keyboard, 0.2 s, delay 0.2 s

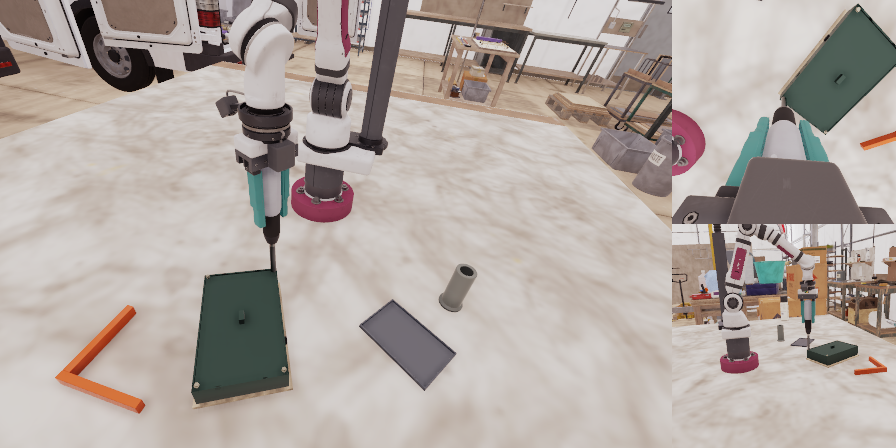R -75 310 405, 1 100 0, -68 1 -73, 34. Camera 1258, 6 62 78, 99 -10 0

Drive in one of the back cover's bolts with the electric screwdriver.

> f1 s1 x34
